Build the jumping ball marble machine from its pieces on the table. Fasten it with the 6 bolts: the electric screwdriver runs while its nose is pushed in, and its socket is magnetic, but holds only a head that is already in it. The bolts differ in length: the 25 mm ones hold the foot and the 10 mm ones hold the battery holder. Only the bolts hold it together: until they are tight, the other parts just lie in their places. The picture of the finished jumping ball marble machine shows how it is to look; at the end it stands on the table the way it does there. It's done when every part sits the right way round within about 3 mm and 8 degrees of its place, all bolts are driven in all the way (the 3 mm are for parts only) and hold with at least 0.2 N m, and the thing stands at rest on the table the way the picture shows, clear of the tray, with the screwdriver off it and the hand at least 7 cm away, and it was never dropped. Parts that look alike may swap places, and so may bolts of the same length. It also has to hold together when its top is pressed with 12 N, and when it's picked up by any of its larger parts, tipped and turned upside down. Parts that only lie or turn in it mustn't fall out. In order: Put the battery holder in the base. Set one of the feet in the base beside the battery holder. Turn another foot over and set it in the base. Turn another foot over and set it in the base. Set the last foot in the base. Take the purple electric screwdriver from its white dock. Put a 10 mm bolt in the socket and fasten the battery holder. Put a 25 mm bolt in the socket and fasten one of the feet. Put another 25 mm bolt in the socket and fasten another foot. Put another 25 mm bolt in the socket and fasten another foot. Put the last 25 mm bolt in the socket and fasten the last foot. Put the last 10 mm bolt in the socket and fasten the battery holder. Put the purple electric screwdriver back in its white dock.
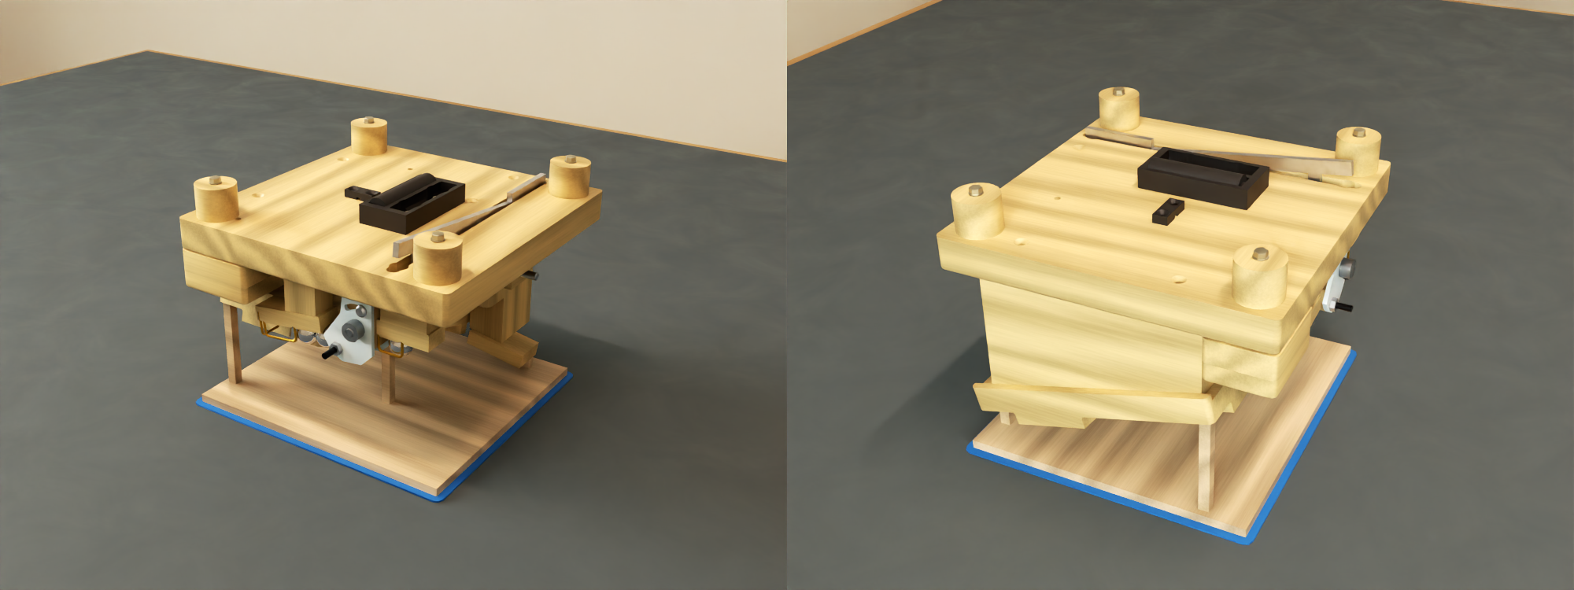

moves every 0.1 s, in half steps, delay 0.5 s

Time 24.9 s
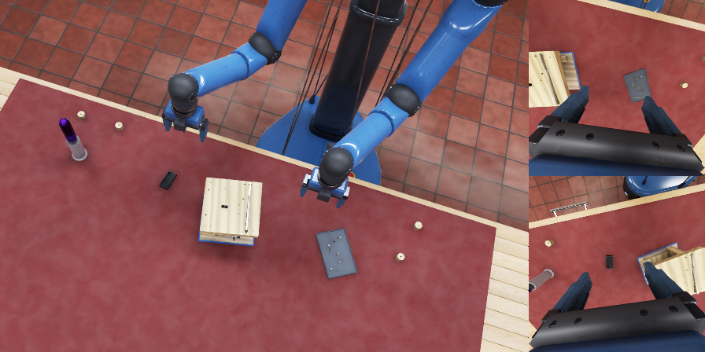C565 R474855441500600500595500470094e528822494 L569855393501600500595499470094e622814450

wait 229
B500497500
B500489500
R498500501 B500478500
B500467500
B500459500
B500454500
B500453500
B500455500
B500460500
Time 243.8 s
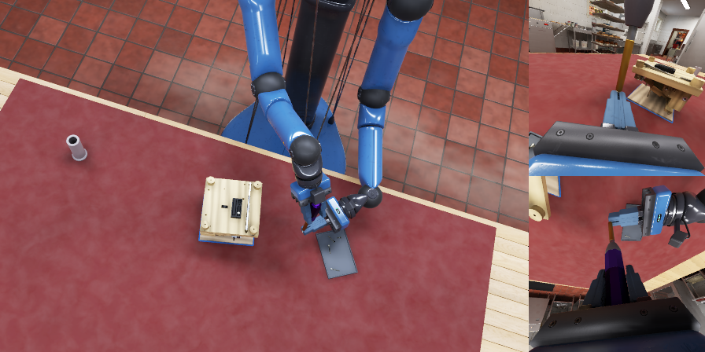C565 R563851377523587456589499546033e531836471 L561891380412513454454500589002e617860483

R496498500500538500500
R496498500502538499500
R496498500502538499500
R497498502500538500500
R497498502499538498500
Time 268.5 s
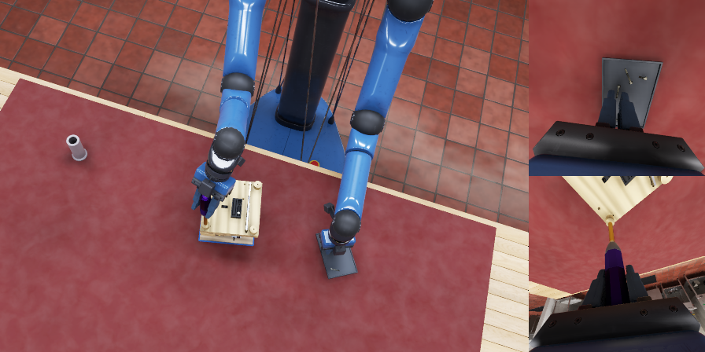C565 R487844377473586457584499446033e509836469 L585910372501600497599500511011e606846450

R500510500
hold
hold
R500510500
R500512500
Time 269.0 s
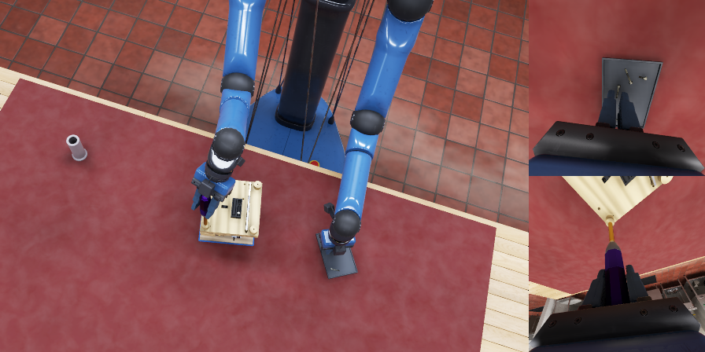C565 R487844377473587458584499446033e509836469 L585910372501600497599500511011e606846450

hold
hold
hold
hold
hold
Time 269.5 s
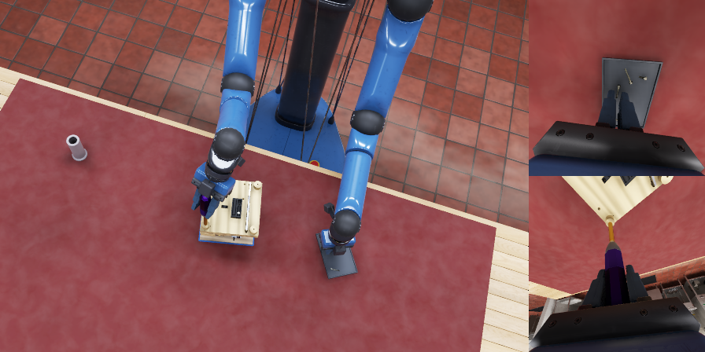C565 R487845377473586457584499446033e509836469 L585910372501600497599500511011e606846450

hold
hold
R500512500
hold
R499510498
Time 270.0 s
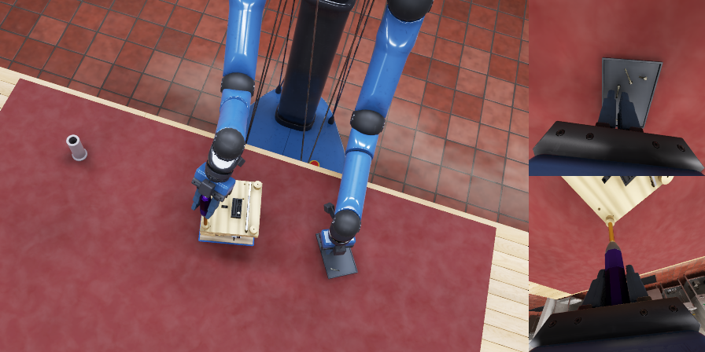C565 R487845377473586457584499446033e509837470 L585910372501600497599500511011e606846450

hold
hold
R500512500
hold
R500510500
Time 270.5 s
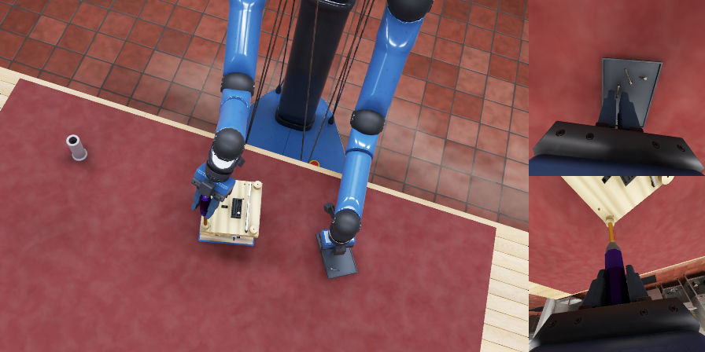C565 R487845377473586457584499446033e509837470 L585910372501600497599500511011e606846450

hold
hold
hold
R500510500
R500512500
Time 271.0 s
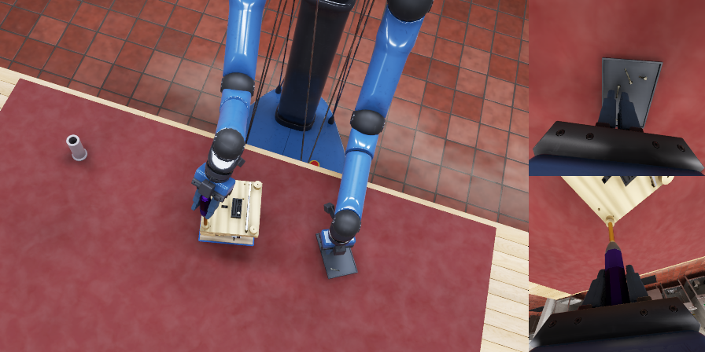C565 R487845377473586457584499446033e509837470 L585910372501600497599500511011e606846450

hold
R499510498
hold
hold
R500510500
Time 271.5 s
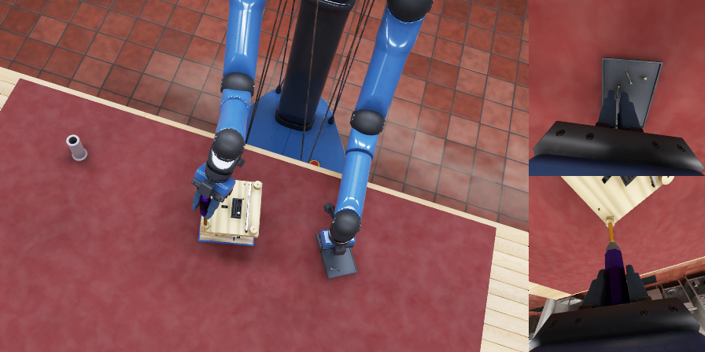C565 R487845377473586457584499446033e509837470 L585910372501600497599500511011e606846450

hold
R500510500
hold
hold
hold
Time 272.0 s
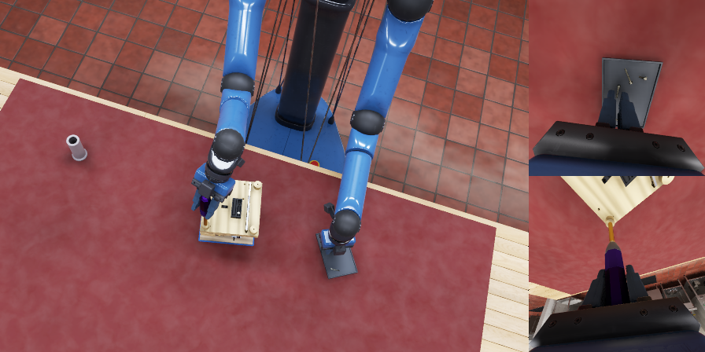C565 R487845377473587458584499446033e509837470 L585910372501600497599500511011e606846450

hold
hold
hold
hold
hold
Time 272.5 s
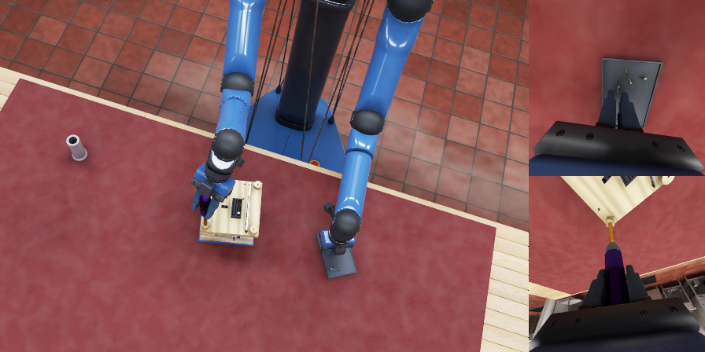C565 R487846377473586457584499446033e509837470 L585910372501600497599500511011e606846450

hold
hold
hold
hold
hold
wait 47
